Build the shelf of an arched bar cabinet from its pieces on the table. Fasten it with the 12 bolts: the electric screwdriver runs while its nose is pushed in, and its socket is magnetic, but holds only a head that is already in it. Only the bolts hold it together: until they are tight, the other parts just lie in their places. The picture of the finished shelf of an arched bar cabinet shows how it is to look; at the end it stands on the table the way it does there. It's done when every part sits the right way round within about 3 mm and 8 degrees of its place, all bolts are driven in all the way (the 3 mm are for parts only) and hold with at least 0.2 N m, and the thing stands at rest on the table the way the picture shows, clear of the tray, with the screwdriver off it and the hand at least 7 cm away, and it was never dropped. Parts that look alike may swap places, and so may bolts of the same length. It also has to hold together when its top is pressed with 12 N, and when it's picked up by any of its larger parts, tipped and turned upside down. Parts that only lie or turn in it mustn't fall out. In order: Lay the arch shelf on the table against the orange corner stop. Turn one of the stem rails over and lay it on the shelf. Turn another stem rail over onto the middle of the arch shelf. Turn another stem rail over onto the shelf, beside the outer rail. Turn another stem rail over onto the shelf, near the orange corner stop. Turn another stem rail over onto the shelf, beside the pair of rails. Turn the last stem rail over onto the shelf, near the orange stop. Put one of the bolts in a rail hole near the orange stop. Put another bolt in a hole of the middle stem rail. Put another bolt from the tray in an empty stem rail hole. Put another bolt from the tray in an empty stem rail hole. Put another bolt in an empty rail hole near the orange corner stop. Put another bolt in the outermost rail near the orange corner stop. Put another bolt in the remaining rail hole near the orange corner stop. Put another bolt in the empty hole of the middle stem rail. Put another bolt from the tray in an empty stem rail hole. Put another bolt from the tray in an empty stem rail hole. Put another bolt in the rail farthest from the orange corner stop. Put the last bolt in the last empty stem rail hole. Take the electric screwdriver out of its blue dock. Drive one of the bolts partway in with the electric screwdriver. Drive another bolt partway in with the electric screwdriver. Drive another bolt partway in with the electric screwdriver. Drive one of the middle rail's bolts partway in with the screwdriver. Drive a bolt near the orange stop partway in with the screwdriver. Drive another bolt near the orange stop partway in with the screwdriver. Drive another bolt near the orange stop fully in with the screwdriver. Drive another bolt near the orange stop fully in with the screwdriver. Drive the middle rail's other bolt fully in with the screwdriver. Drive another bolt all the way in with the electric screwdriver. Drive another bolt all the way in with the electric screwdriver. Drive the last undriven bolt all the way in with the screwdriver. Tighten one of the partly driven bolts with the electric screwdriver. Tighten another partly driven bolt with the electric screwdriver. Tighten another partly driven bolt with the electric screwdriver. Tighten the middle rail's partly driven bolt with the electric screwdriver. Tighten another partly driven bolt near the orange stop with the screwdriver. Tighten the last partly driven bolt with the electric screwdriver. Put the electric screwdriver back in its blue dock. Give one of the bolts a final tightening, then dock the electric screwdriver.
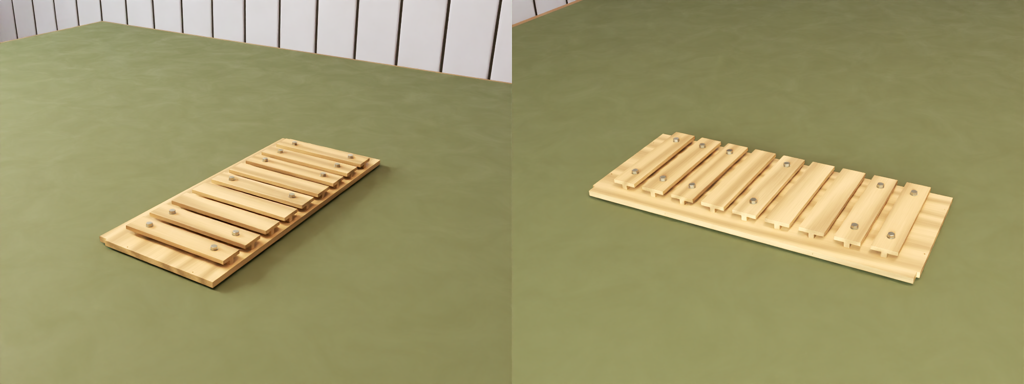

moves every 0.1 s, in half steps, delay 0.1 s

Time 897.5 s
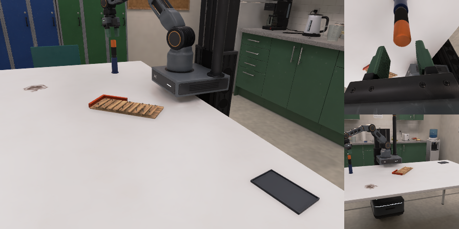C524 R408559673511599488572500570048e468490629

R501514502
R499520504
R499526504
R499528504
